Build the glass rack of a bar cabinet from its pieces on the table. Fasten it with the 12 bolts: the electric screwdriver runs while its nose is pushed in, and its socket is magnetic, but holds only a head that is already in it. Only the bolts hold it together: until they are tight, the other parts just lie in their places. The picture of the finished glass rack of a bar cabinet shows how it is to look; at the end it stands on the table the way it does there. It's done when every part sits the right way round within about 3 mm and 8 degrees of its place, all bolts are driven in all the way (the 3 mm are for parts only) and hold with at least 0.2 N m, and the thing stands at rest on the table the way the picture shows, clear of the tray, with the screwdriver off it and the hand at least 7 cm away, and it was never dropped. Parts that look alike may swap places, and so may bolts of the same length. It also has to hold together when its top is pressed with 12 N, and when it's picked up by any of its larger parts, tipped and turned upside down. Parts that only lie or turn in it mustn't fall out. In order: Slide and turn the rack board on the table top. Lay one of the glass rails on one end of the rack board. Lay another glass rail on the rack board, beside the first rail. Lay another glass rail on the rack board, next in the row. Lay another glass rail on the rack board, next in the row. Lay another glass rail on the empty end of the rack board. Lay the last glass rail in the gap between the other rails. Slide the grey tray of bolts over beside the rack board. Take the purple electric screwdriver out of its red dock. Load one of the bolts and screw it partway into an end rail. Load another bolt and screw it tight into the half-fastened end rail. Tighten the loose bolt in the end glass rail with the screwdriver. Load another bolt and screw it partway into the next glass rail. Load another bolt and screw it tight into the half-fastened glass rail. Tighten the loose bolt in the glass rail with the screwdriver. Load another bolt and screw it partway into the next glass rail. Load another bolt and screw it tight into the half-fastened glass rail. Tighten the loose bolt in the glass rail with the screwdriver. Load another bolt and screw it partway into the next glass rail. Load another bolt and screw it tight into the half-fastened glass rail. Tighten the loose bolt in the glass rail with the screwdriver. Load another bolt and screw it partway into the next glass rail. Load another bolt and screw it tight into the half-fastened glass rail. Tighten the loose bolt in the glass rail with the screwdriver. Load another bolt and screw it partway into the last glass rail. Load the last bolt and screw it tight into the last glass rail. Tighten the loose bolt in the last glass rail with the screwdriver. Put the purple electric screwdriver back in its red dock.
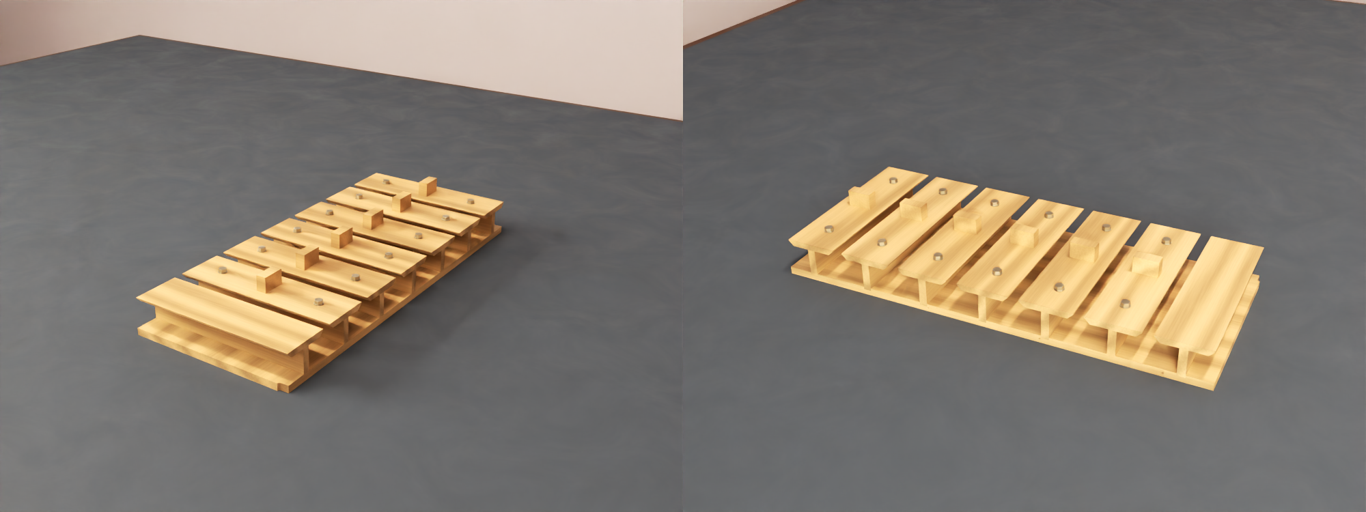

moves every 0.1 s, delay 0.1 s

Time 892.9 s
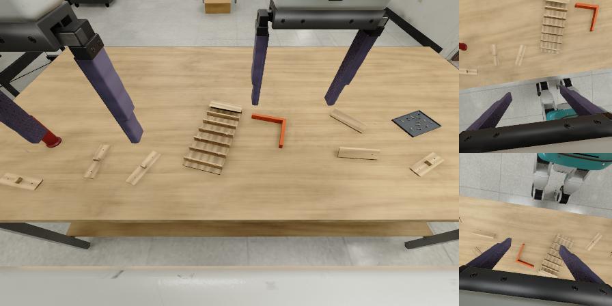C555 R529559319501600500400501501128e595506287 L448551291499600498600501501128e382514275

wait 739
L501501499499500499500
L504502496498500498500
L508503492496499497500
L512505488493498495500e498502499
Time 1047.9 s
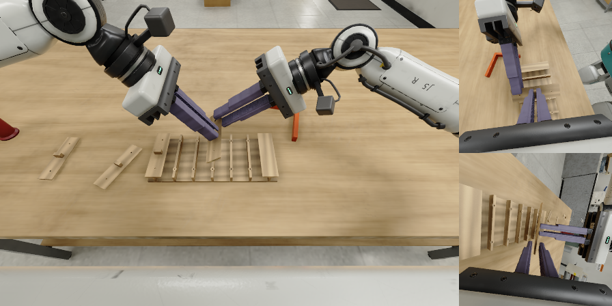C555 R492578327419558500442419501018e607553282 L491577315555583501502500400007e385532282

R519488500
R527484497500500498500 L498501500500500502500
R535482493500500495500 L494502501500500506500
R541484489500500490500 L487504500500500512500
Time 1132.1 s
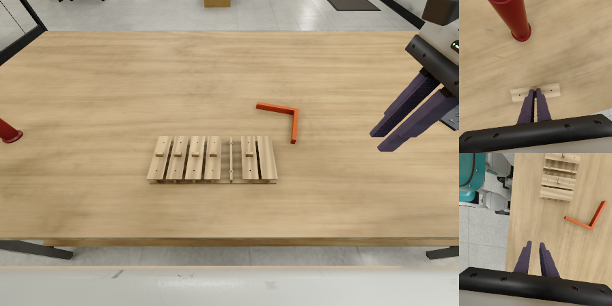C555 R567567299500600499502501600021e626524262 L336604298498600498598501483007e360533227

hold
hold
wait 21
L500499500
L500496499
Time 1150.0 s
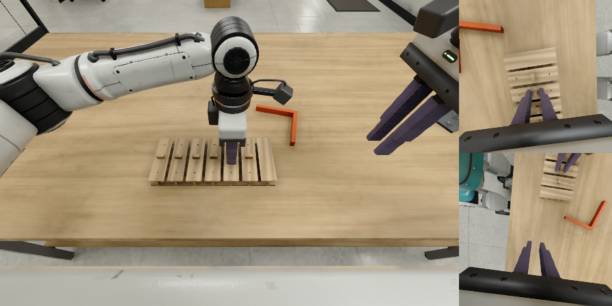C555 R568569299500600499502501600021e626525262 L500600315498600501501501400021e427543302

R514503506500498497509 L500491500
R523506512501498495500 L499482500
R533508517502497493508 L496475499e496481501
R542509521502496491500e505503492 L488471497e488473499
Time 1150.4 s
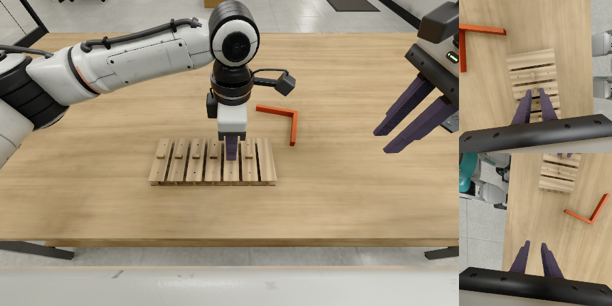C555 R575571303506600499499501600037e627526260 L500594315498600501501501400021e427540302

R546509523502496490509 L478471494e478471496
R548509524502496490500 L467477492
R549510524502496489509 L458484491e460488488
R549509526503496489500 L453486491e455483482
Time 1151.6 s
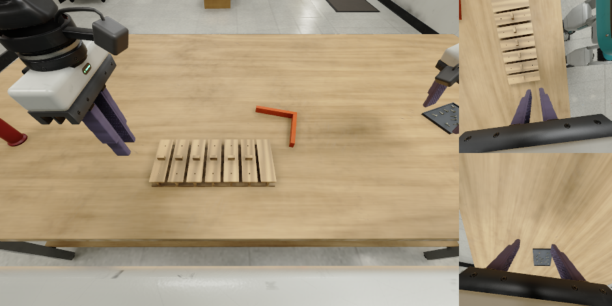C555 R638584335547588511480498598089e630532256 L446573303499600502501502400021e381527277

R547509526503495489509 L465492492
R547508526503495490500 L475494495
R547508526503495490509 L485497497
R547508526503495489500 L494499499
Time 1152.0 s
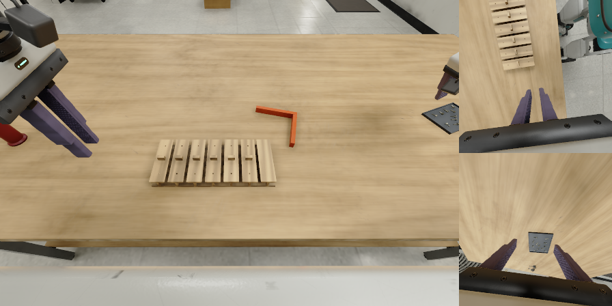C555 R660588346558580517473499596107e629534258 L432570301498600501501501400021e372527265

R546507525503496489506
R541506523503496491500e493502513
R534504520502496493500
R523502514502497494500
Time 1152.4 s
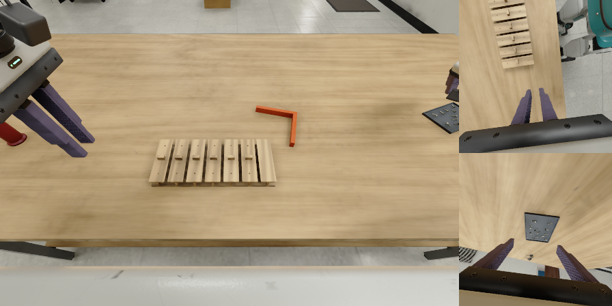C555 R679590355567570523468500595114e625536264 L432570300498600501501501400021e371527264

R512502508
R505500505
R501499502501499499505
hold
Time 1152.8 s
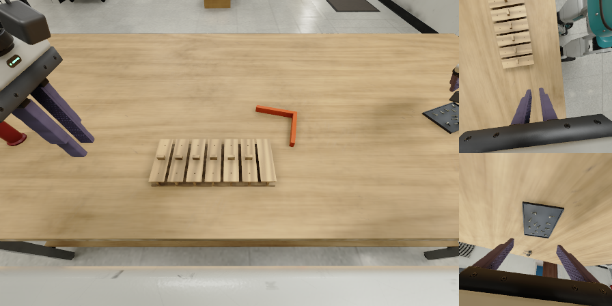C555 R684590358570567525466501594114e624537267 L432569300498600501501501400021e371527264

hold
R499500501500500500497
hold
hold
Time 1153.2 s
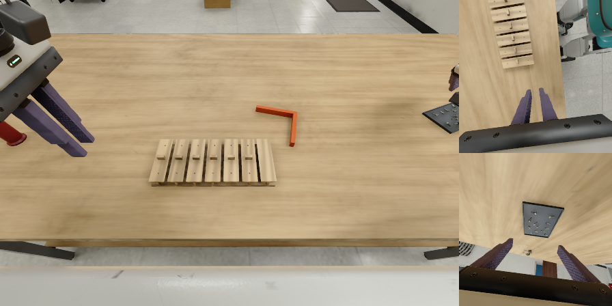C555 R684590358570567525466501594119e624537267 L432569300498600501501501400021e371527264

hold
hold
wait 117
R501501500
R501504500
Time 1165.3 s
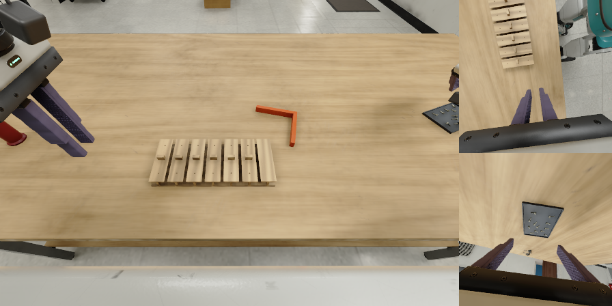C555 R684590358570567525466500594116e624537267 L432569300498600501501501400021e371527264

R500508501
R500515501
R501521501
R501522501
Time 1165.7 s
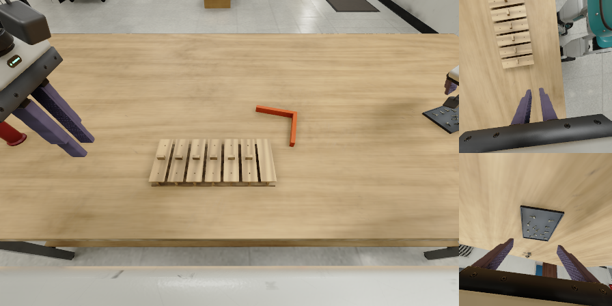C555 R684595359570567525466501594116e623538268 L432569300498600501501501400021e371527264

R500520501
R500517500
R500514500
R501509500
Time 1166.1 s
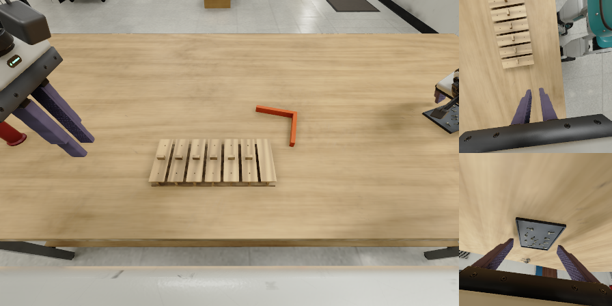C555 R684604359570567525466500594116e621542269 L432569300498600501501501400021e371527264

R500506500
hold
R500501500500500501460
R500501500500500501460
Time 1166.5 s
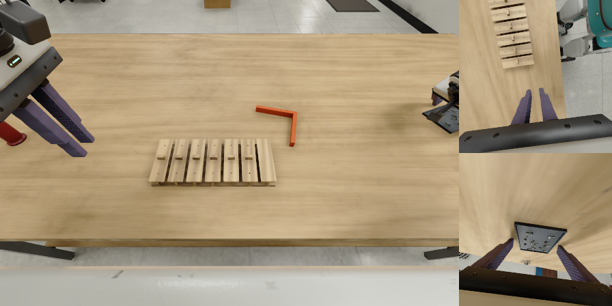C555 R684606359570567525466500594116e621543270 L432569300498600501501501400021e371527264

R500501500500500500460
R500501501501500500460
hold
hold
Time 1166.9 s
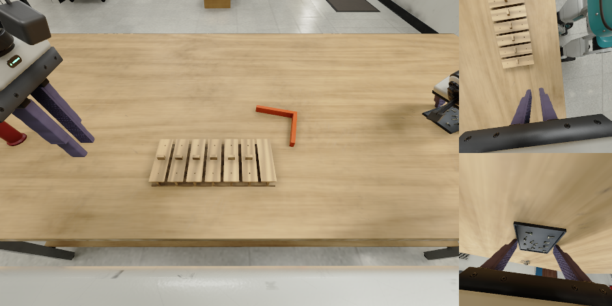C555 R684606359570567525466501594096e621543270 L432569300498600501501501400021e371527264

hold
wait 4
Re501506498
hold
L500499500
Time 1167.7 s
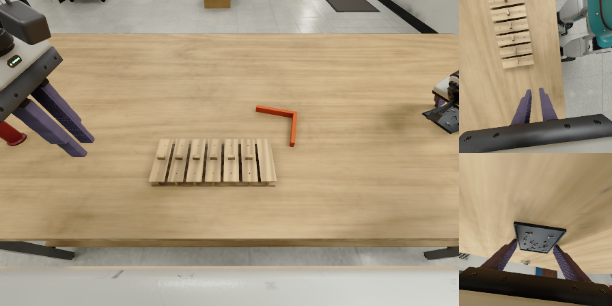C555 R684606359570567525466501594096e621543270 L432569300498600501501501400021e371527264

R500501500
R499500499
R498500499
R495500497
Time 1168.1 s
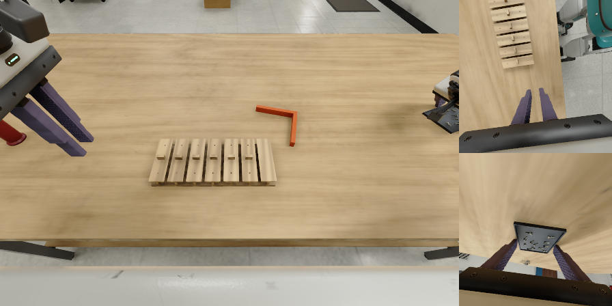C555 R684605359570567525466501594096e621544269 L432569300498600501501501400021e371527264

R490499496
R486499495500501501500
R483499494
R478499493500500501500
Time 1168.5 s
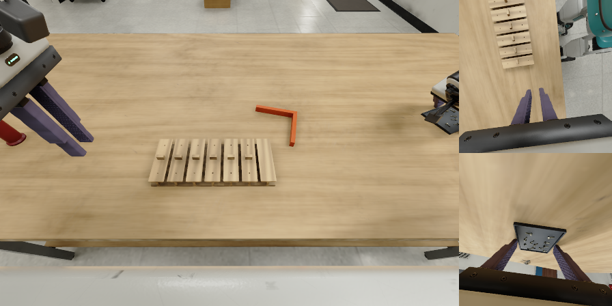C555 R682605358571566525467501594096e622543267 L431569300498600501501501400021e371527264

R474498492500501501500
R472498492
R469498490
R467497488
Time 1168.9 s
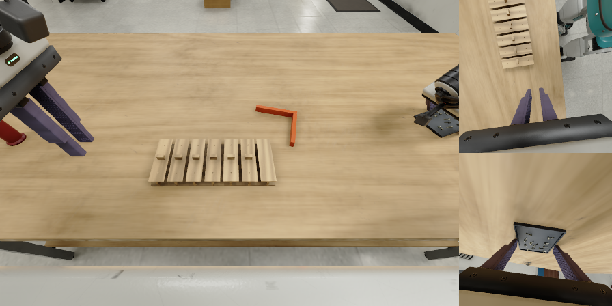C555 R671605353571567524467501595096e625542263 L431569300498600501501501400021e371527264

R464497488500501500500
R461497487
R459497486
R459497485500501500500
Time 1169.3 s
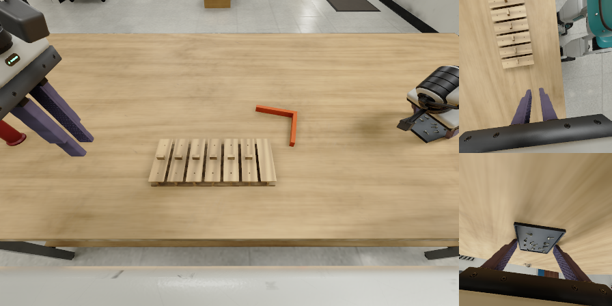C555 R658605349571567523468501595096e626542261 L431569300498600501501501400021e371527264

R459497484
R458498485500501500500
R459498485500501500500
R459497485
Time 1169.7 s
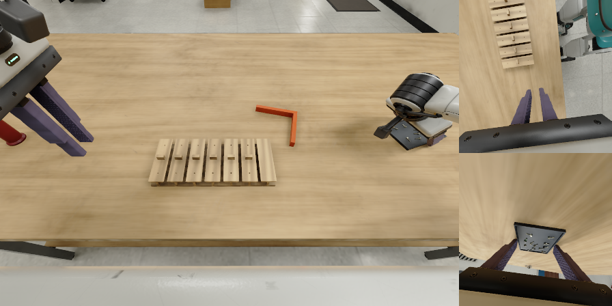C555 R640605342571567522470501595096e626543262 L431569300498600501501501400021e371527264

R459497484500501500500
R459497484500502500500
R459498485
R459498485
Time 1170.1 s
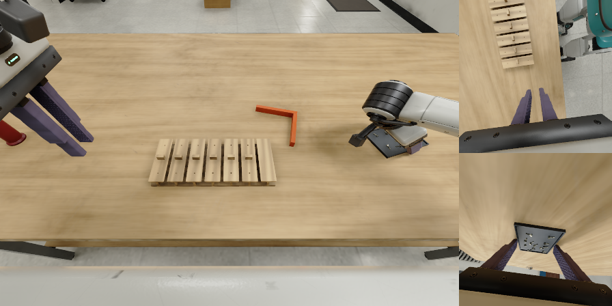C555 R622605335571567521471501596096e623545266 L431569300498600501501501400021e371527264

R460497485500501500500
R459498485
R459498485500501500500
R460498485
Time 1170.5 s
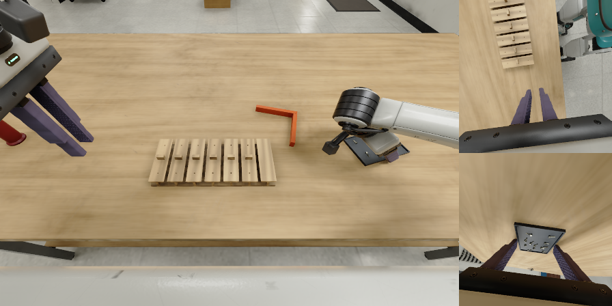C555 R602605327572567520473500596096e615547276 L431569300498600501501501400021e371527264

R460498485500501500500
R461498485
R462498485
R465498486
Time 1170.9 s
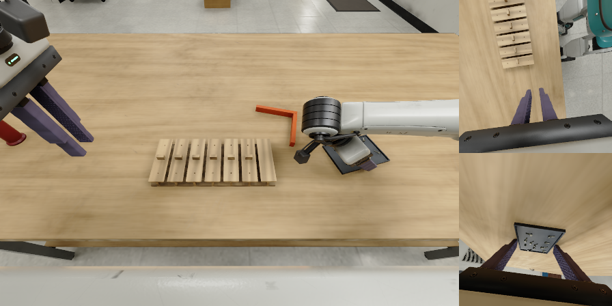C555 R588605322572567519474500597096e606539286 L432569300498600501501501400021e371527264

R468498488500501500500
R472498489
R474499490
R477499491500500500500
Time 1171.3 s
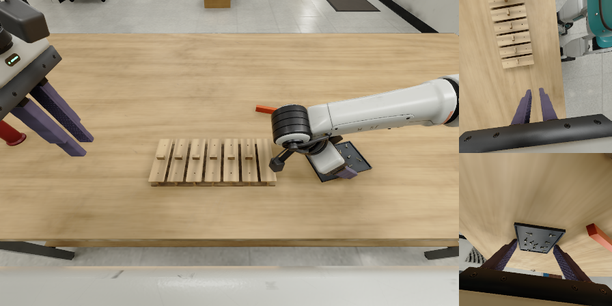C555 R574605316572567518475500597096e594534294 L432569300498600501501501400021e371527264

R480500492
R483500494
R485500494
R487501495499501501500
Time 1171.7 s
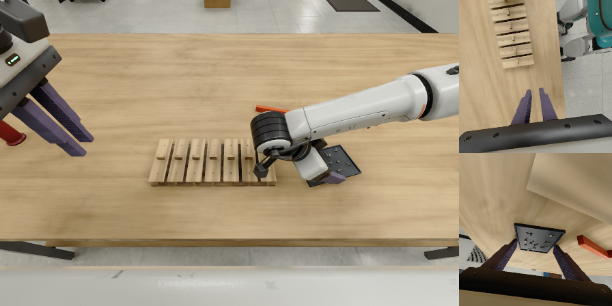C555 R565605313573566518475500597096e584533298 L432569300498600501501501400021e371527264

R490501496
hold
R495502498
hold
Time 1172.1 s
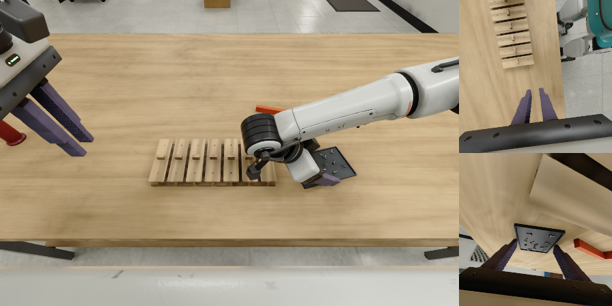C555 R563605312573566518476500597096e581533299 L432569300498600501501501400021e371527264

hold
hold
hold
Re499496500
Le499497497
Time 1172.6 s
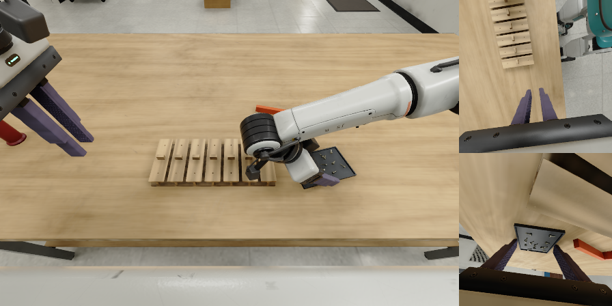C555 R563605312573566518476500597096e581532299 L431569300498600501501501400021e371528264

hold
hold
hold
hold
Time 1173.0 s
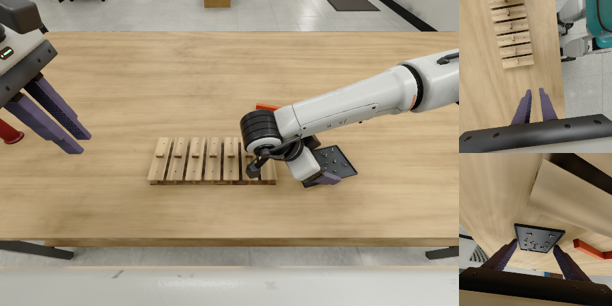C555 R563603312574565518476500597096e581530299 L432567300498600501501501400021e371524263

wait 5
R498502499499499502514
R498502499499499502512
hold
hold
hold
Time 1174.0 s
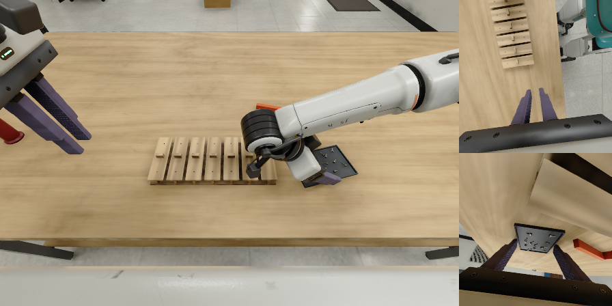C555 R562603312573566518476500597104e581530299 L432567300498600501501501400021e371525263

R500501500500500500500
hold
hold
hold
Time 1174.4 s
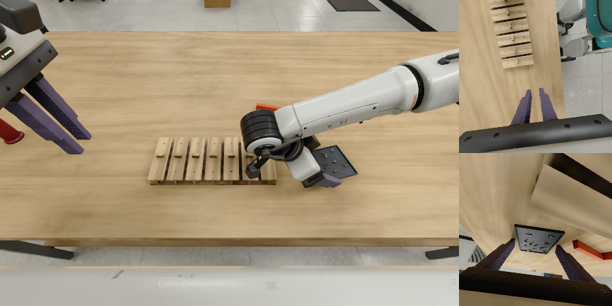C555 R562604312573566518476501597108e581530299 L432567300498600501501501400021e371525263

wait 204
R500500500
R500498500e499494500
R500493500e498486500
R500484501e498478498
R500478501e498471497
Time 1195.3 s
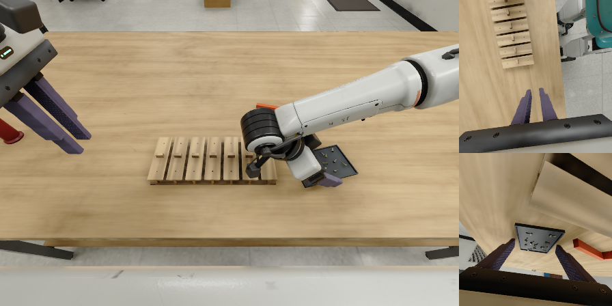C555 R562602312573566518476501597108e580525299 L432567300498600501501501400021e371525264

R500473500e498468495
R500474500e498469494
R500482500e499478494
R500488500
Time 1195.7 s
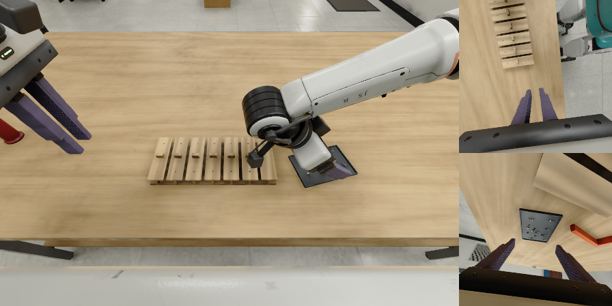C555 R562592312572567518476500597108e579514297 L432567300498600501501501400021e371525264

hold
hold
hold
hold
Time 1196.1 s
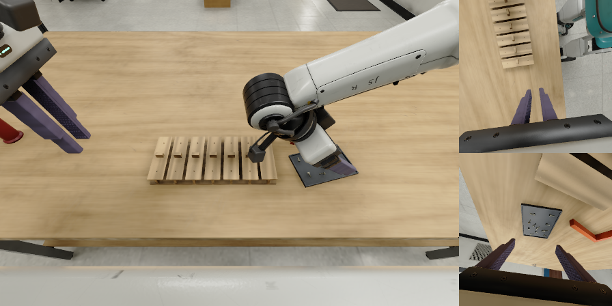C555 R562588312573566518476501597108e579511296 L432567300498600501501501400021e371524264

hold
R502500499 L501500501 B495500494
R506500496500502500500 L505500504500501500500 B483500480
R515499491500504500500e511496496 L513500508501504500500 B469501463
R522499486500506500500 L520499511501506500500 B456502449
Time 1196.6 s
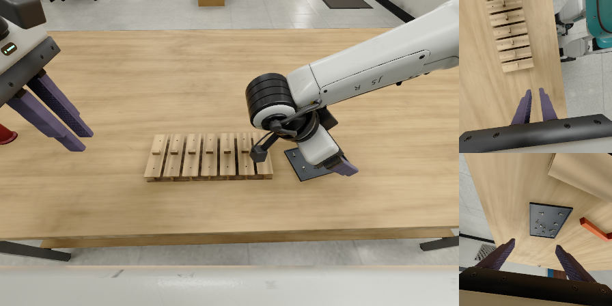C555 R564588311573566516478501598108e579511298 L433567302498600501499501400021e371524264

R522500484500506501500 L522499512500506500500 B448503439
R519500486500505500500 L519500511500505500500 B444503434
R513499491500503500500 L512500507501503500500 B445503435
R504499497 B451503442
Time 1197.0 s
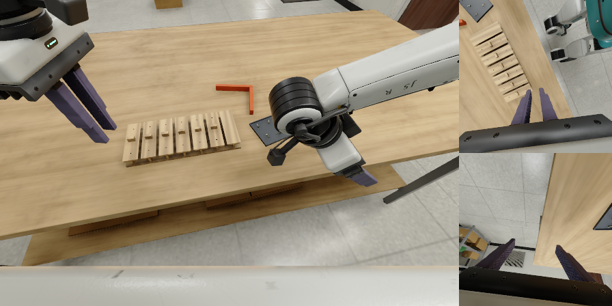C555 R573589305574567510486501599108e586510298 L441567307498600501491501400021e376523273

R494499503500499500500 L495500498 B461502453
R486500509500497499500 L487501495500497499500 B474501468
R481501514500495499500 L481501490500494499500 B488501485
R476501517500494500500 L477501487500493500500 B492500504
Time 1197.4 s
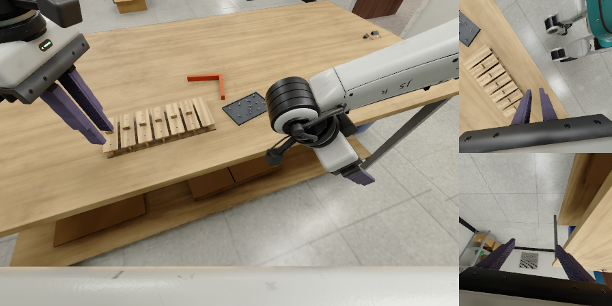C555 R569589308573566514482500598108e584510294 L437567304498600502495502400021e375524270

R472500518499493500500 L474501484500493500500 B483500523
R471499516500492500500 L475499480500492500500 B468499539
R471498513501492500500 L475498478500492500500 B454498552
R474499512501493500500 L479499481500493500500 B445497561
